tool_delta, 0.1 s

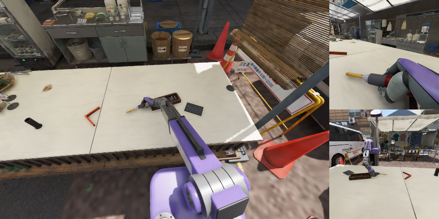R -189 865 665, -61 79 -11, -44 -22 87, 6, tips 14 36 121, 22 59 122, 4 54 122, -13 53 120, -27 54 107. Base. Head -5 54. Camera 1653, 0 81 59, 100 0 0

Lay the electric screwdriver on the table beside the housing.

R497498504500500501494t502509497i500494498l499500500 B500500500
